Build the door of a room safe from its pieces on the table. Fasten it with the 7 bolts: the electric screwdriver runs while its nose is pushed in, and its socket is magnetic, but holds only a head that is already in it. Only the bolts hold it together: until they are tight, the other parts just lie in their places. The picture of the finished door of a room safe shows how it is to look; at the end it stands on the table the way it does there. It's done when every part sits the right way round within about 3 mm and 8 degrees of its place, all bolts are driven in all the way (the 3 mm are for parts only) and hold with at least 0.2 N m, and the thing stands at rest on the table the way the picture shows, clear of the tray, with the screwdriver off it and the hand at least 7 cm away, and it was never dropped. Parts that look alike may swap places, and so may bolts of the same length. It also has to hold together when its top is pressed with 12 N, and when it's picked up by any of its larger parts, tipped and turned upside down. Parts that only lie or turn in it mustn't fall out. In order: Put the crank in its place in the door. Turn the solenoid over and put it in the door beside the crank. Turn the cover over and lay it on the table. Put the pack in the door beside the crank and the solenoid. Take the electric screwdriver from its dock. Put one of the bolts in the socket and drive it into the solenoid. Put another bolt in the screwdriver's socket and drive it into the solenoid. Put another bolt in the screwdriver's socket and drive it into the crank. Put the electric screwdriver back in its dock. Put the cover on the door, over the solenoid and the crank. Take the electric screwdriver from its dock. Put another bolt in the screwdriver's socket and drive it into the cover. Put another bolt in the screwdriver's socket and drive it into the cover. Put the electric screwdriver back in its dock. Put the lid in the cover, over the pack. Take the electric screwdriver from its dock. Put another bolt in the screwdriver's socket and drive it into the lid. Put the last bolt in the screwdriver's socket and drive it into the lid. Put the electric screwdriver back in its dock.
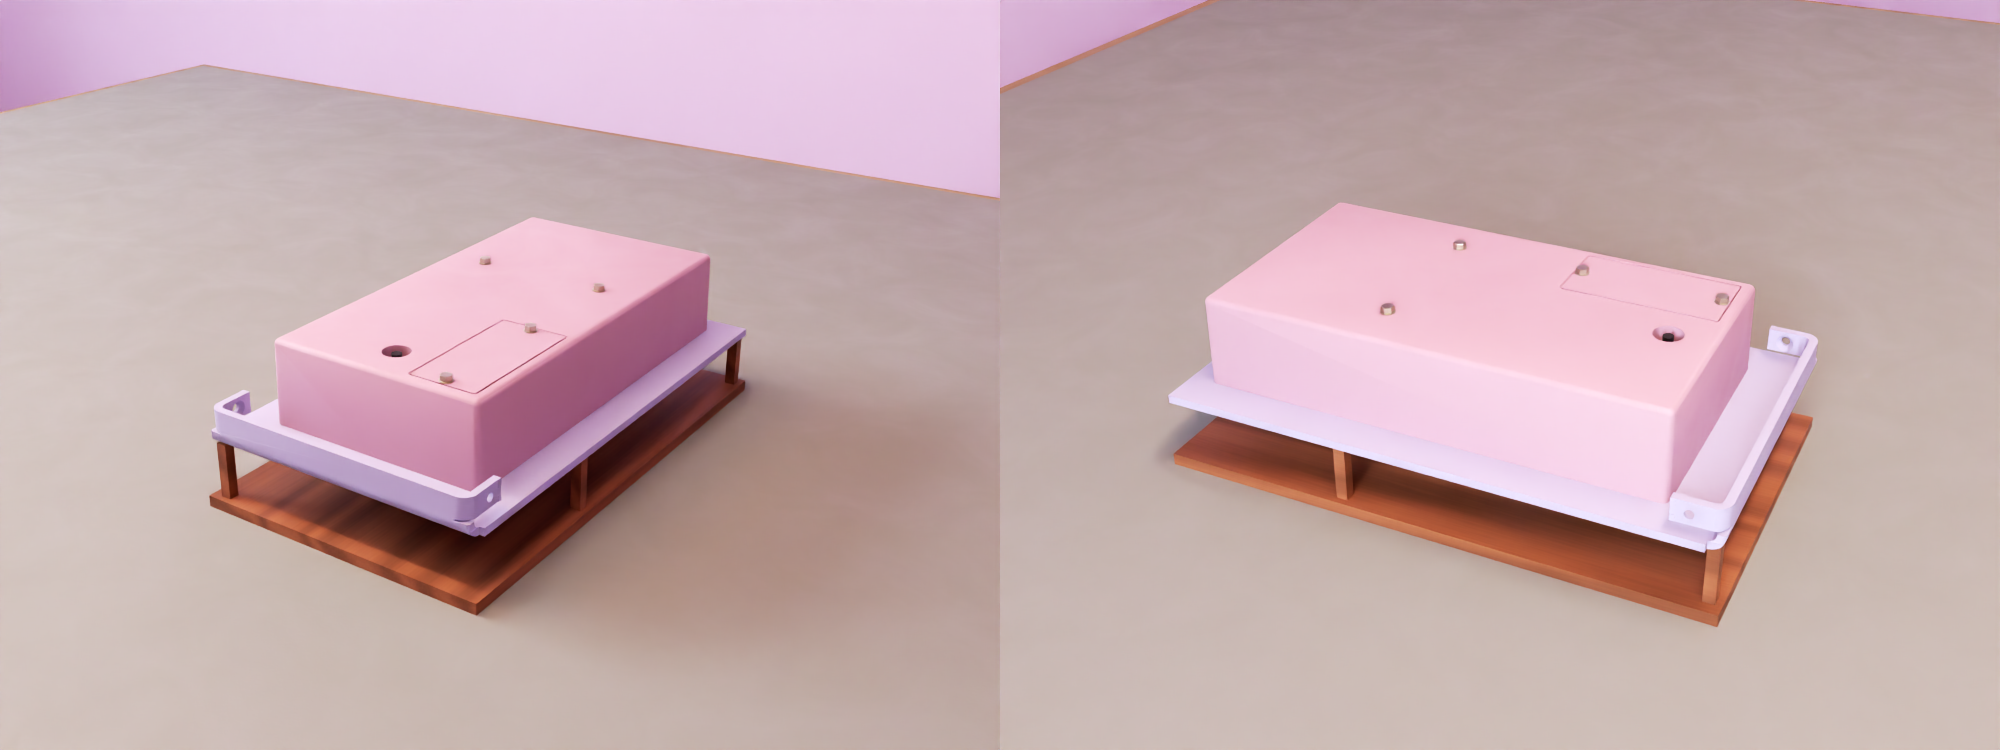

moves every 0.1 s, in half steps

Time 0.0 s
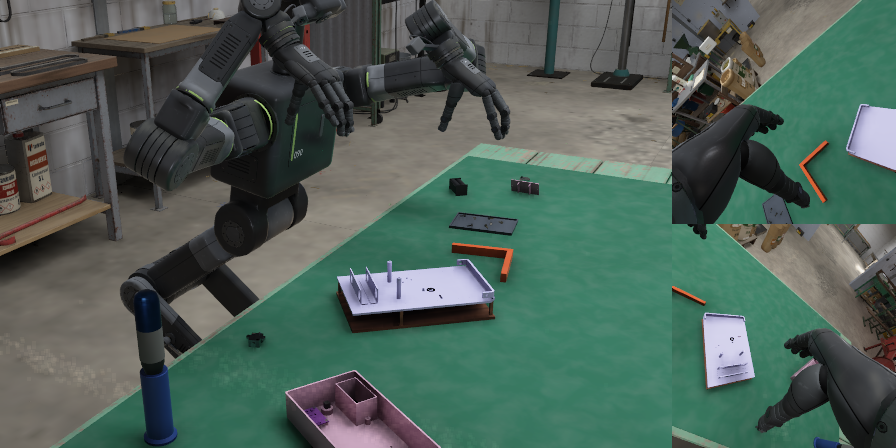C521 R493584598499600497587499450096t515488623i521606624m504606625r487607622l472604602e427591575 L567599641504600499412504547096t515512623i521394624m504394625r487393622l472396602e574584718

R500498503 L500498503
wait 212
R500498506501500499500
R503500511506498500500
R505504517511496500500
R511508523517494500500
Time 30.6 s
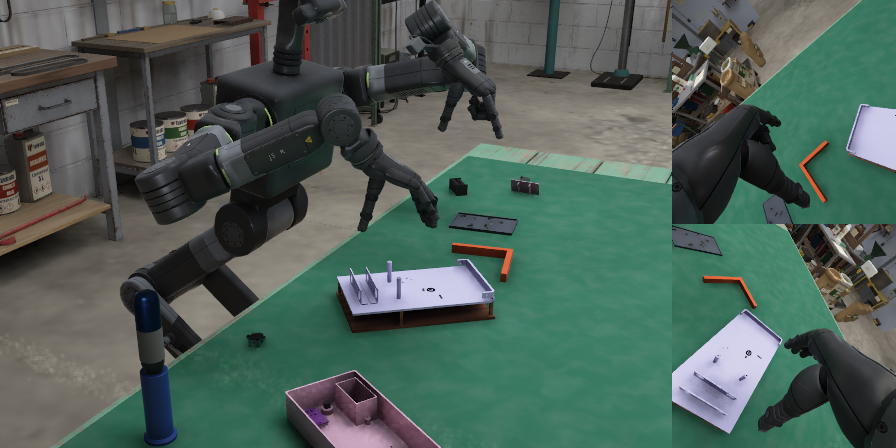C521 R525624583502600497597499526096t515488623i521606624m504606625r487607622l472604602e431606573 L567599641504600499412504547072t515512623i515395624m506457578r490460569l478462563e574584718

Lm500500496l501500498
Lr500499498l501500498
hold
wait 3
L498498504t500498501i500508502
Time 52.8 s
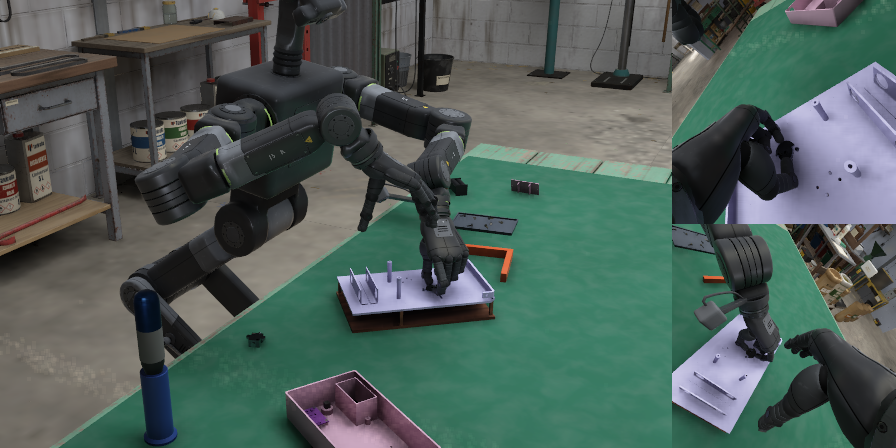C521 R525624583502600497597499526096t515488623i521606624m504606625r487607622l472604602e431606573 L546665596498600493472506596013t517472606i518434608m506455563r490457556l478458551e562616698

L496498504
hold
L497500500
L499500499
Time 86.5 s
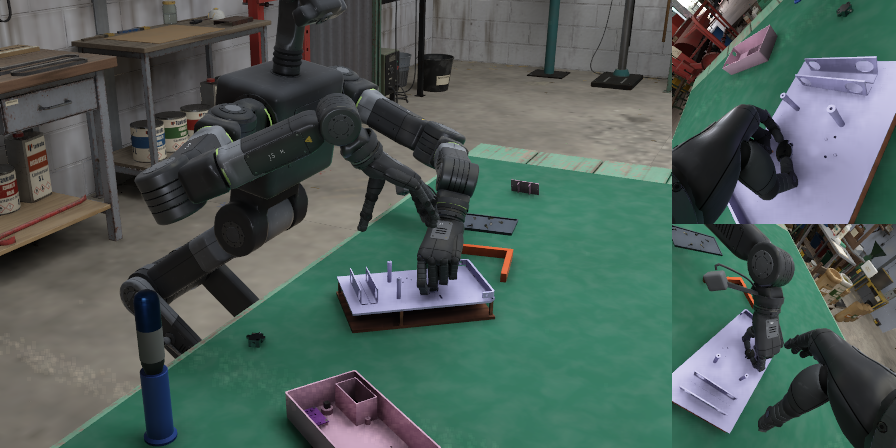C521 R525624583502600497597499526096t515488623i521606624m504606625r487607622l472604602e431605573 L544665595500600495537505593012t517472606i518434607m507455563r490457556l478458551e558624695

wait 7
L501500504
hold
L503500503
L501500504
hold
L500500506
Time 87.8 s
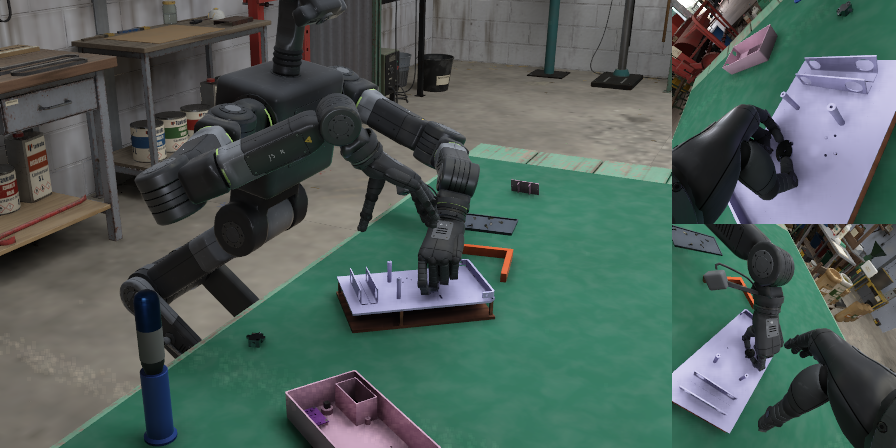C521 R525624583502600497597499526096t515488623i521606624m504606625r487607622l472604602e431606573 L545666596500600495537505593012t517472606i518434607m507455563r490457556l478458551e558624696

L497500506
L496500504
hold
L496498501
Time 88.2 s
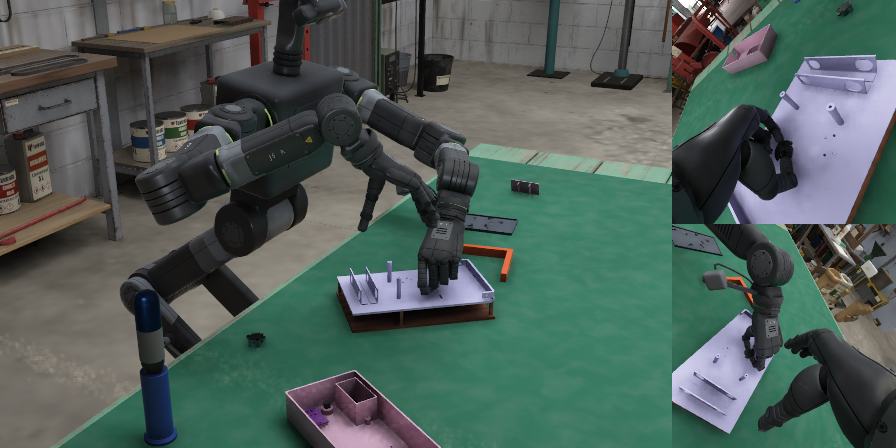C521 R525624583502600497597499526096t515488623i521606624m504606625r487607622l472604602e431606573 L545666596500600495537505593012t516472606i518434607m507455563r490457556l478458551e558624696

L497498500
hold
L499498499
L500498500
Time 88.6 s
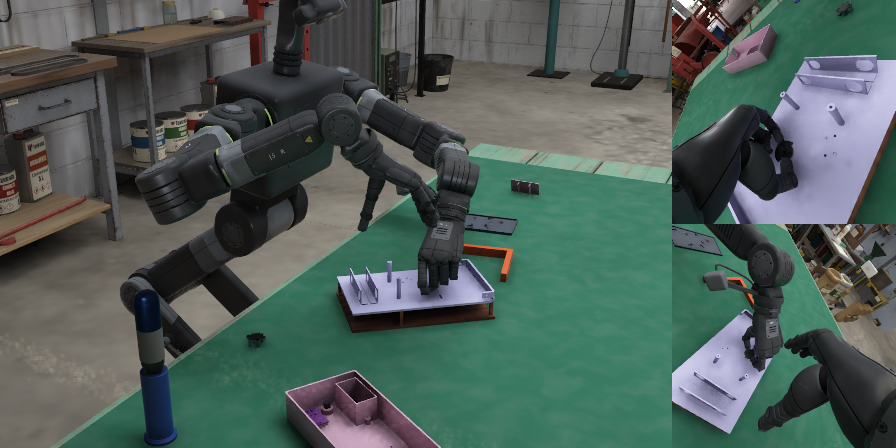C521 R525624584502600497597499526096t515488623i521606624m504606625r487607622l472604602e431606573 L545666595500600495537504593013t517472606i518434607m507455563r490457556l478458551e558624695

hold
L500500503
L498500504
hold
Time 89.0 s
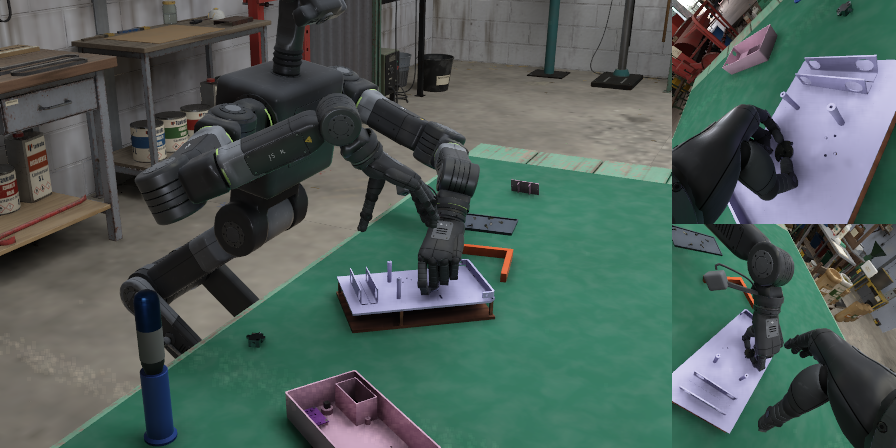C521 R525624583502600497597499526096t515488623i521606624m504606625r487607622l472604602e431606573 L545666595500600495537505593013t517472606i518434607m507455563r490457556l478458551e558624695

hold
hold
hold
Le459562486
hold
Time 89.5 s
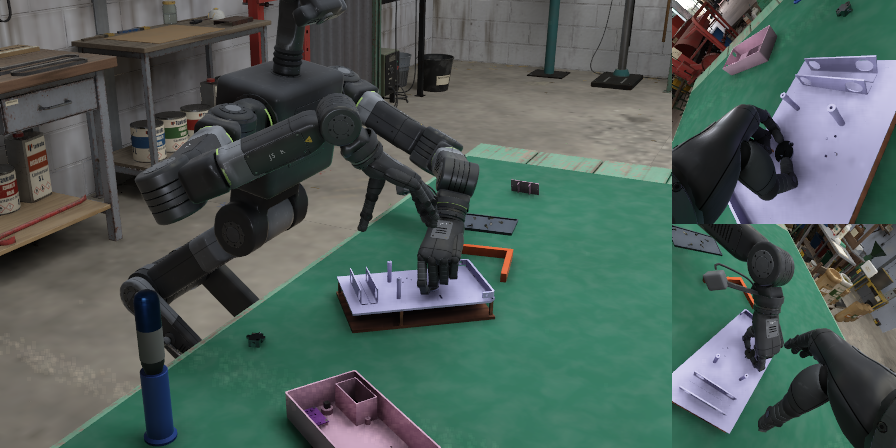C521 R525624583502600497597499526096t515488623i521606624m504606625r487607622l472604602e431606573 L544666595499600495537505593013t516472606i518434607m507455563r490457556l478458551e556627695

hold
L500498503
hold
hold
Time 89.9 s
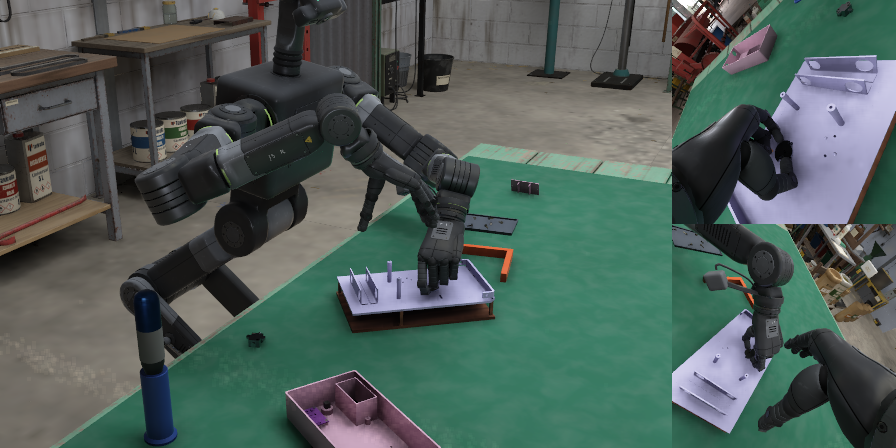C521 R525624583502600497597499526096t515488623i521606624m504606625r487607622l472604602e431606573 L544666595499600495537505593012t517472606i518434607m507455563r490457556l478458551e553632694

hold
L501498501
L503498503
L503500506
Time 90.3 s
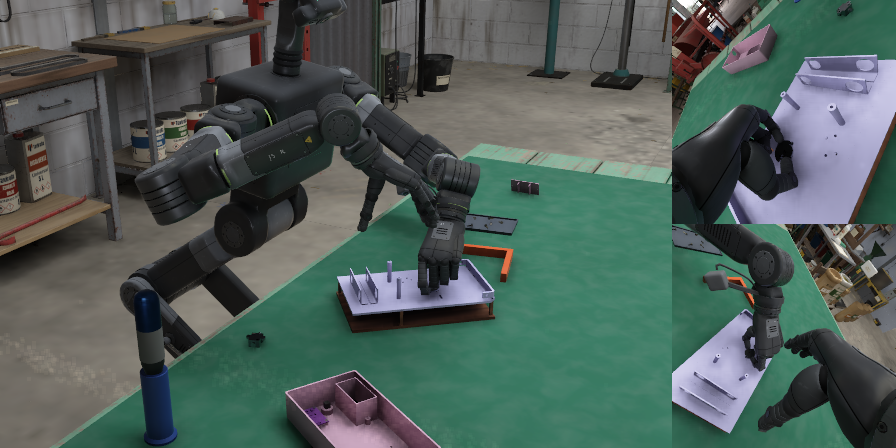C521 R525624583502600497597499526096t515488623i521606624m504606625r487607622l472604602e431606573 L545666595500600495537504593012t517472606i518434607m507455563r490457556l478458551e553632694

L500500506i500505498
L496498507t501493497i501506498
L494498506i501506498
L494498503t501494498
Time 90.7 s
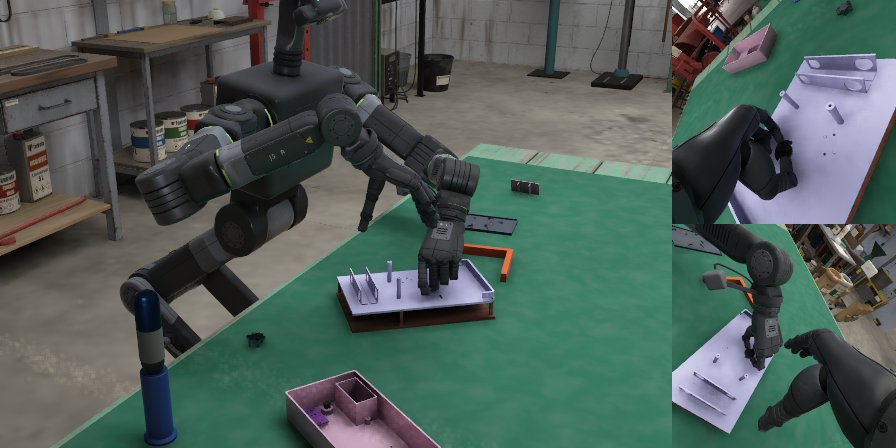C521 R525624583502600497597499526096t515488623i521606624m504606625r487607622l472604602e431606573 L545666596500600495537505593012t517471606i518433608m507455563r490457556l478458551e553632695

L493500501
L493498498
L496500498i501507497
L499498499
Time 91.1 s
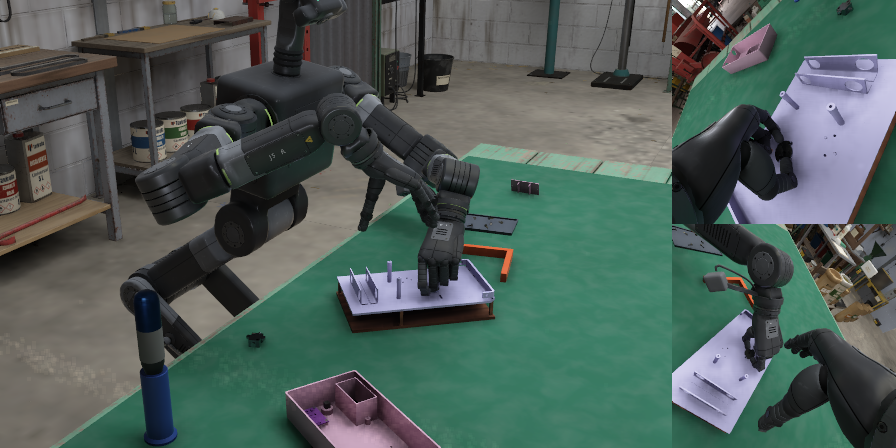C521 R525624584502600497597499526096t515488623i521606624m504606625r487607622l472604602e431606573 L545666595500600495537504593012t516472606i518434607m507455563r490457556l478458551e553632694

L500498500
L501498501
L500498503
L498498504
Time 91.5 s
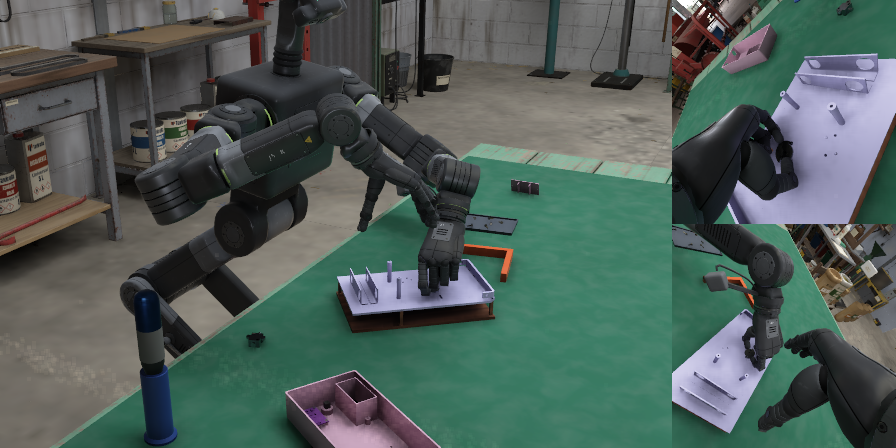C521 R525624583502600497597499526096t515488623i521606624m504606625r487607622l472604602e431606573 L545666595500600495537505593012t517472607i518434607m507455563r490457556l478458551e553632694

hold
hold
Lt501493497i501505498
hold
hold
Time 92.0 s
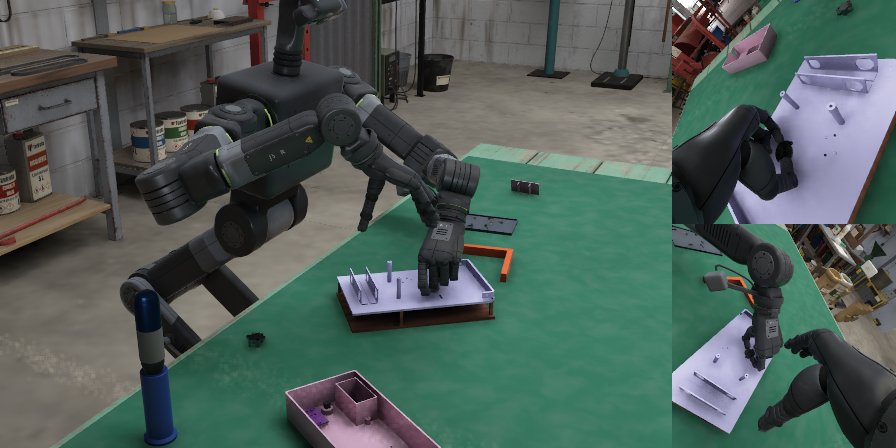C521 R525624583502600497597499526096t515488623i521606624m504606625r487607622l472604602e431606573 L545666595500600495537505593012t517472606i518434607m507455563r490457556l478458551e553632694

L497498503e465534486
hold
hold
hold
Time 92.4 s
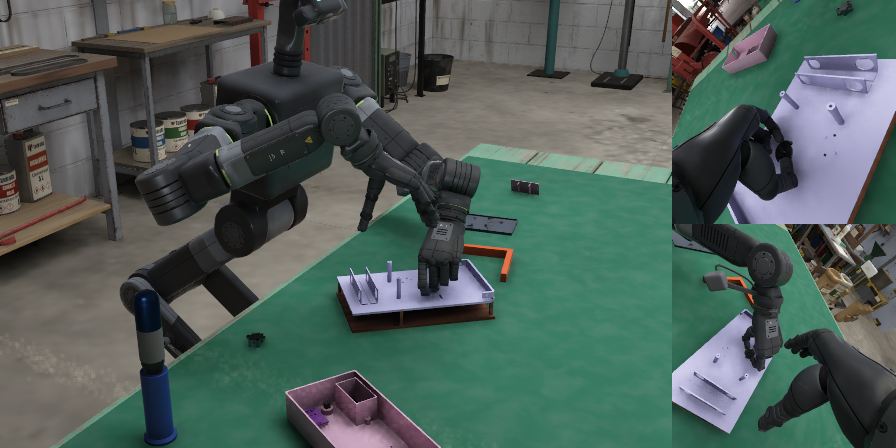C521 R525624583502600497597499526096t515488623i521606624m504606625r487607622l472604602e431606573 L545666595499600495537505593012t517472606i518434607m507455563r490457556l478458551e549637693

hold
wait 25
Li500505498
Lt501497499i500502499
Lt500501500i501500500
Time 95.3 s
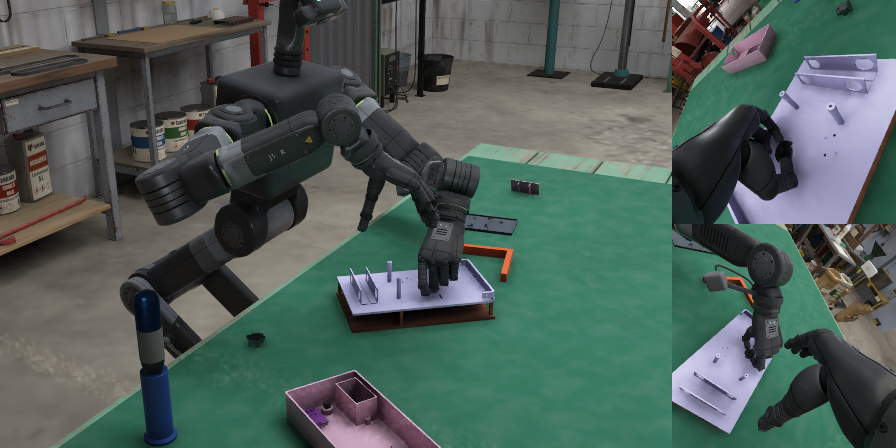C521 R525624583502600497597499526096t515488623i521606624m504606625r487607622l472604602e431606573 L545666595500600495537504593012t517472606i517434607m507455563r490457556l478458551e549637693

Li501499500
Lt500502500i500498500
Lt499503500i499497500
Lt499504500i499495500
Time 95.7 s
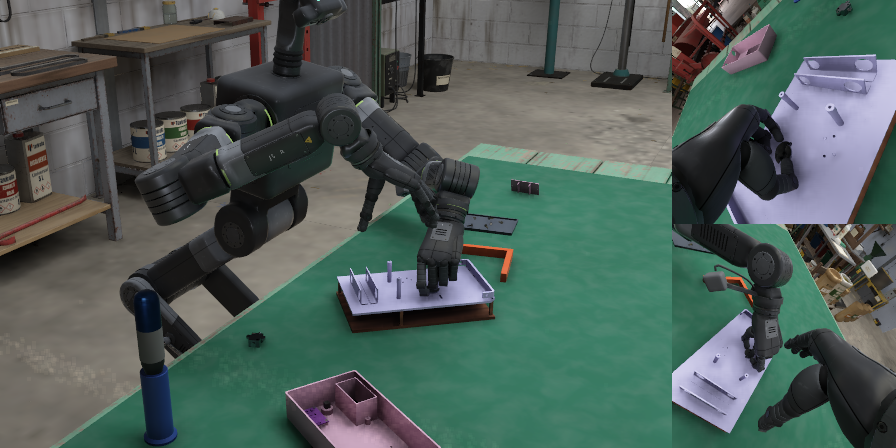C521 R525624583502600497597499526096t515488623i521606624m504606625r487607622l472604602e431606573 L544666595500600495537505593015t517474606i518432607m507455563r490457556l478458551e549637693

Lt500505500m500501505r500501504l500501502
Li499497500m500501506r500501503l501502505
Lm500500507r500502507l500501504
Lm500500506r500501504l500501502
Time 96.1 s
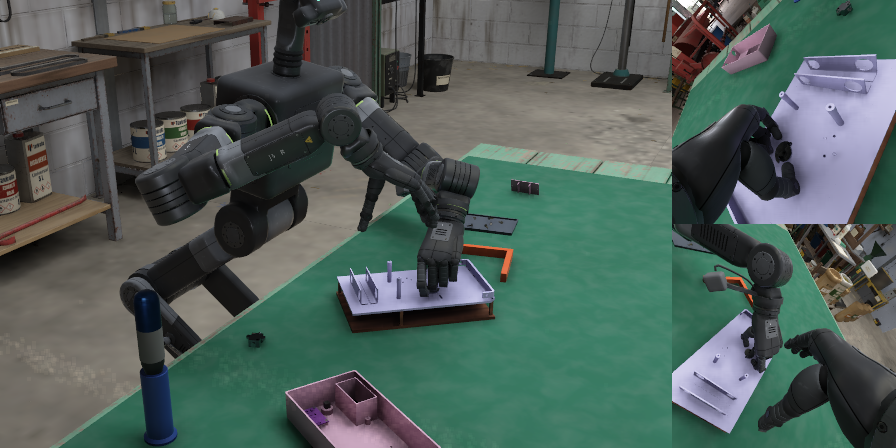C521 R525624583502600497597499526096t515488623i521606624m504606625r487607622l472604602e431606573 L544666595500600495537505593022t516479606i517428607m507456568r490459560l479460555e549637693

Lm500500505l500500502
Lr500500502
Lm500500502r500500502
Lr500500502l500500502
Lr500500502
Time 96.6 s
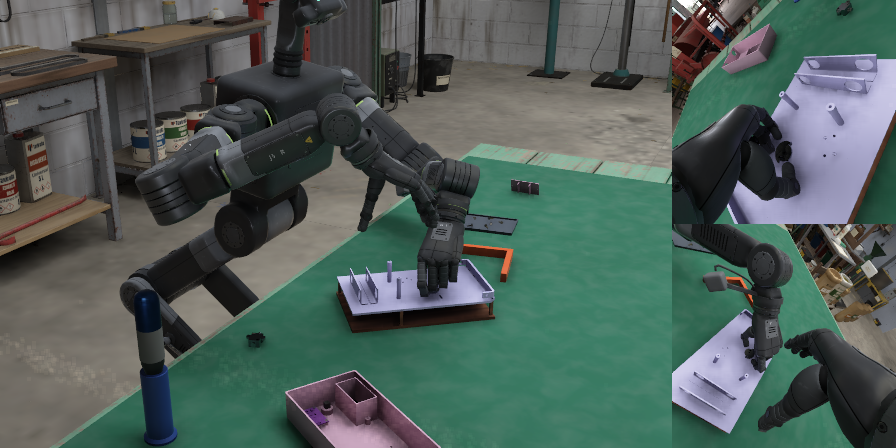C521 R525624583502600497597499526096t515488623i521606624m504606625r487607622l472604602e431606573 L544666595500600495537505593022t517479606i517428607m507456574r490459564l478460558e549637693

Lr500500502l500500502
hold
Ll501501501
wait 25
Lt500497500i500502500
Lt500498500
Lt500495499i500504499m500500497r500500497l500500498e504490499
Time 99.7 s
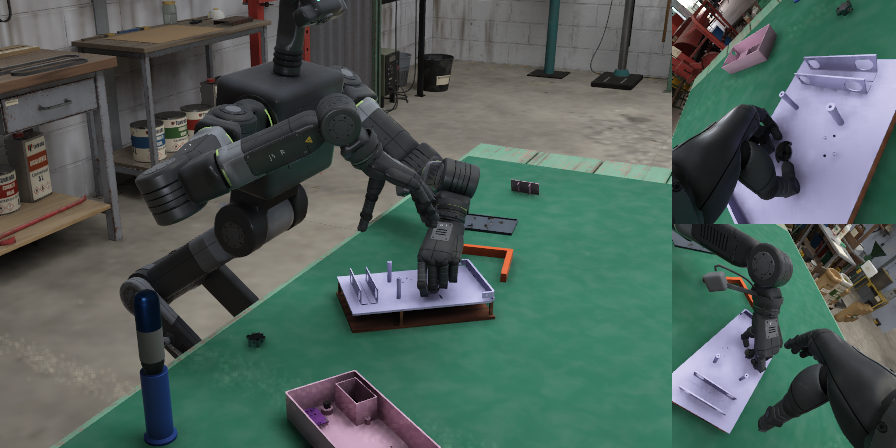C521 R525624583502600497597499526096t515488623i521606624m504606625r487607622l472604602e431606573 L544666595500600495537505593019t517477606i517429607m507456574r490460566l479461559e549637693

Lt500496499i500504499l501500497
Lt500496499m500500497r500500497
Lt500501501i500498501m500500503r500500502l500500502
Lt500501501i500500501
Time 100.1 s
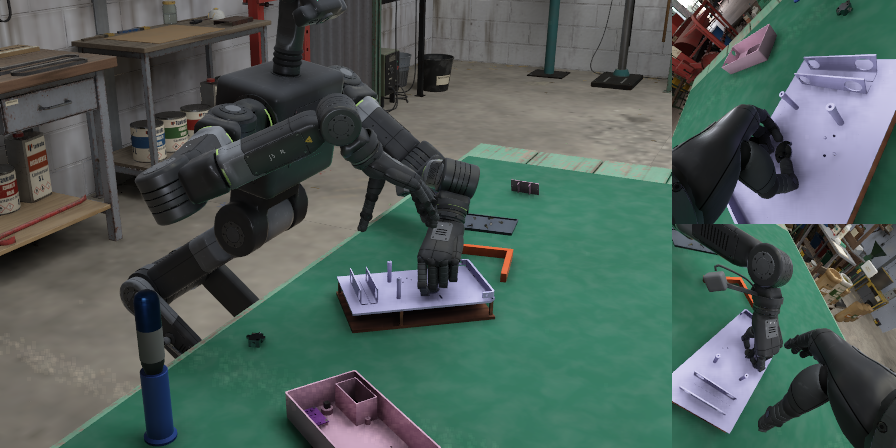C521 R525624583502600497597499526096t515488623i521606624m504606625r487607622l472604602e431606573 L544666595500600495537504593014t517473605i517433606m507456571r490460563l480461557e550636693

Lm500500502
Lt500498499i500505499m500500498r500500499l500499499
Lt501496499i501505499m500500497r500500497l501500497
Lt501497499m500500497l501500497
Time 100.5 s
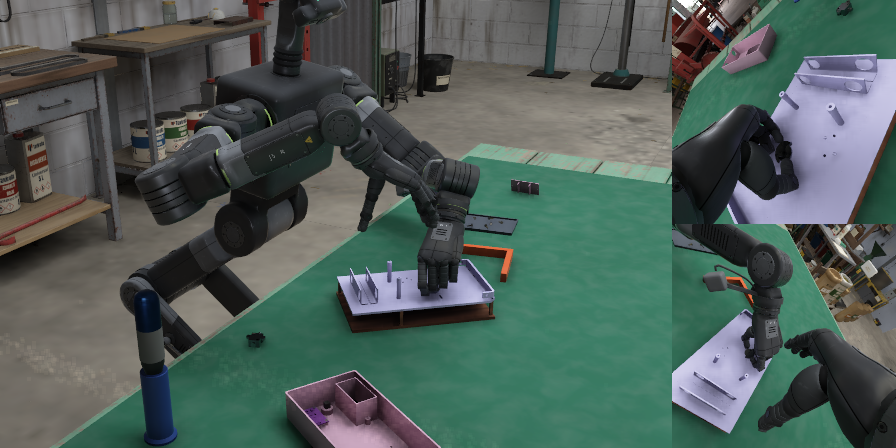C521 R525624583502600497597499526096t515488623i521606624m504606625r487607622l472604602e431606573 L544666595500600495537505593013t517473606i517434607m507456572r490460564l479461558e550636693

Lt501497499i501504499m500500497r500500497l501500497
Lt500496499m500500497r500500497
Li500505499m500500497l500500498
Lt500496499m500500497r500500497l500500498
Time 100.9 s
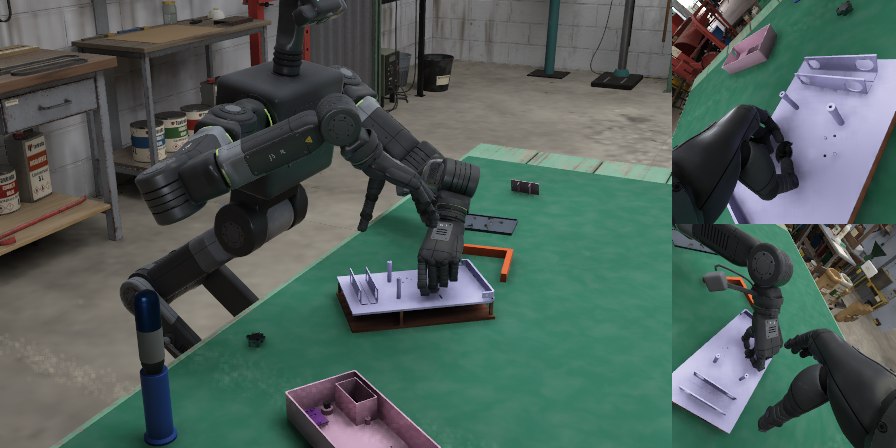C521 R525624583502600497597499526096t515488623i521606624m504606625r487607622l472604602e431606573 L544666595500600495537505593012t517473606i518434608m507456569r490460561l479461555e550636693

Lm500500497l500500498
L500500503500502500500i501505498m500500497r500499497l500499498
L500500503500506500500m500500497l500499498
L497500503500510500500e503488494
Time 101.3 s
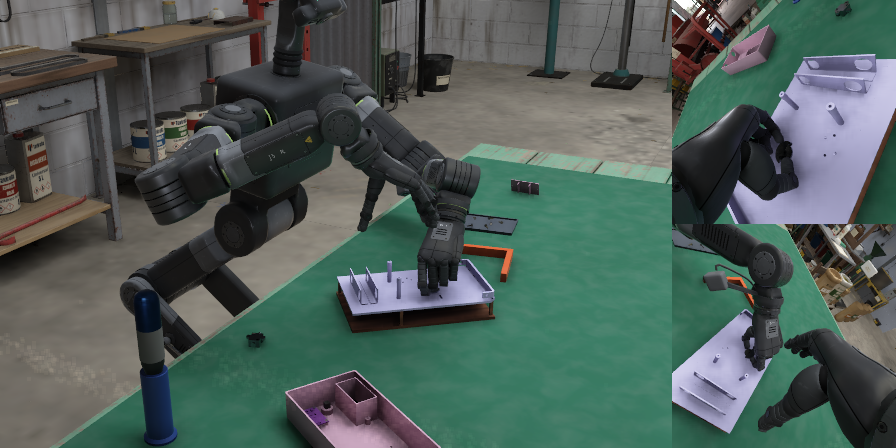C521 R525624583502600497597499526096t515488623i521606624m504606625r487607622l472604602e431606573 L544666595499600495538505592012t517473607i517434608m507456565r490459558l479460552e549635693

L497500503500514500500m500499498r500499498l500499499
L499500501500514500500e504482493
Lr499499499l500499499
Lr499499499
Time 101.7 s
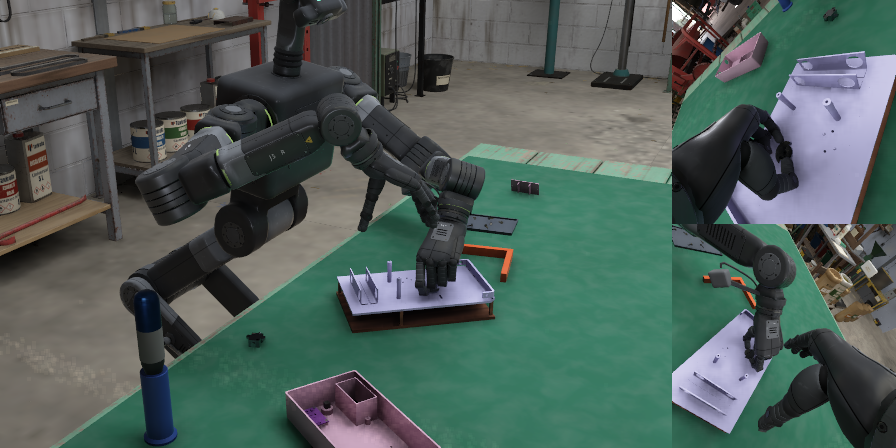C521 R525624584502600497597499526096t515488623i521606624m504606625r487607622l472604602e431606573 L544666595499600496545504589013t517473607i518435608m507455563r490458556l478459551e551633692

hold
hold
Lr500499500
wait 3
Lt500498499i500503499
Lt500501500i500501500
Li500499500
Lt500502500i500498500
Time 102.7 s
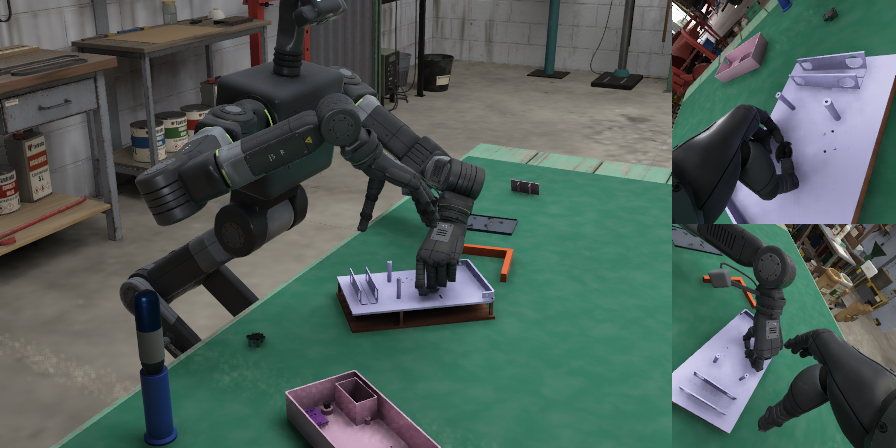C521 R525624583502600497597499526096t515488623i521606624m504606625r487607622l472604602e431606573 L544666595499600496545504589014t517474607i517434608m507455563r490457556l478459551e551633692

Lt500503500i500497500
Lt500504500i500496500
Lt499507500i499492500m500501504r500502503l500500502
Li499492500m500502507r500503504l500501503
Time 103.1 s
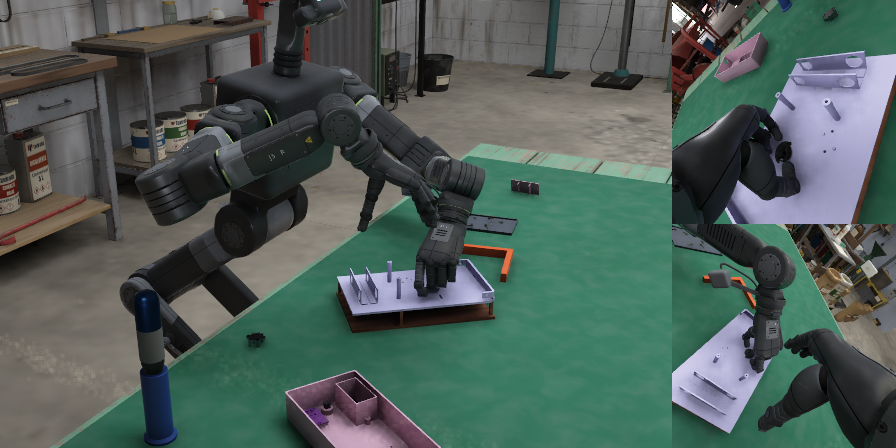C521 R525624583502600497597499526096t515488623i521606624m504606625r487607622l472604602e431606573 L544666595499600495545504589022t517479606i517429607m507456565r490458557l478459552e551633692

Lt499503500m500502508r500502507l501502506
Lt500499500i499496500m500500506l501502505
Lt500499500i499500500m499499505r500500506l501501505
Lt500497499i500504499m500499502r500500502l500500502
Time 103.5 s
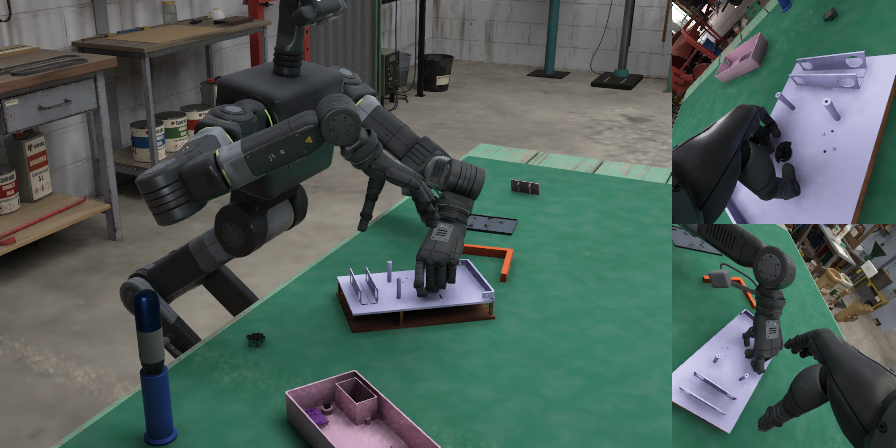C521 R525624583502600497597499526096t515488623i521606624m504606625r487607622l472604602e431606573 L544666595499600495545505589024t516480606i516425607m506457573r490460565l479461558e551633692

Lt500494499i501508499m500500497r500499498l500499499
Lt500494499i501508499m500500497r500500497
Lt501495499m500500497r500500497l501500498
Lt500504501i499496501m500500504r500501503l500500502
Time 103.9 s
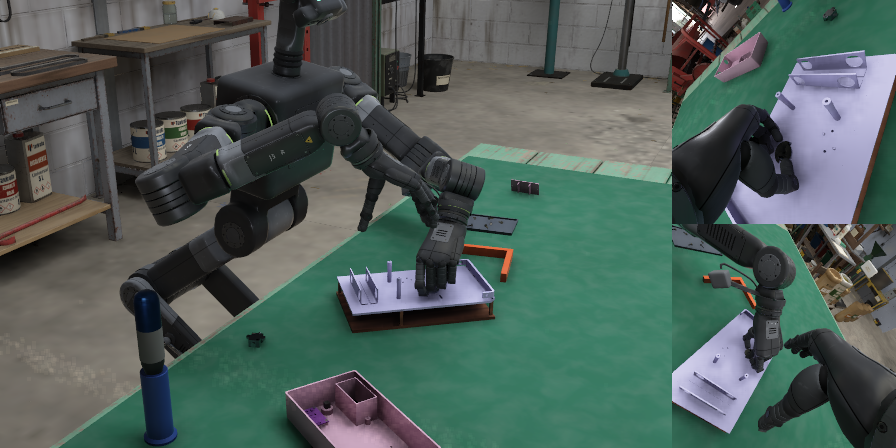C521 R525624583502600497597499526096t515488623i521606624m504606625r487607622l472604602e431606573 L544666595499600496545504589014t517474605i517433606m506456570r490459562l479460556e551633692

Lt500505501r500501503l500500502
Lr500500502l500500502
Lr500500502
Li500499501l500501501
Li500499501r500500501
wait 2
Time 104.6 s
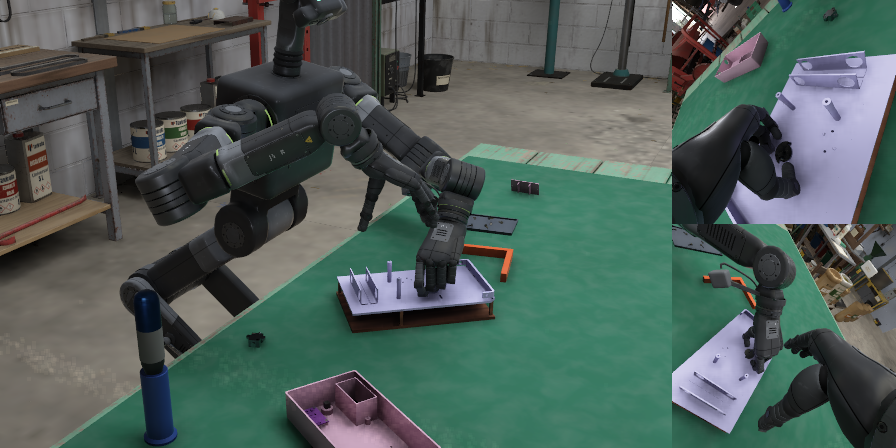C521 R525624583502600497597499526096t515488623i521606624m504606625r487607622l472604602e431606573 L544666595499600495545505589022t517479606i516427607m506456574r490460566l479461559e551633692

hold
hold
hold
Li499498500
hold
hold
hold
hold
Li500500501
hold
hold
hold
hold
hold
hold
hold
hold
hold
Li500500501
hold
Li500501500
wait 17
Li500500501
hold
hold
hold
hold
hold
hold
Li500499500
Rm500499500
Ri498500500m500488501r500493501l500499501
Ri496500500m500457488r500467498l502482507
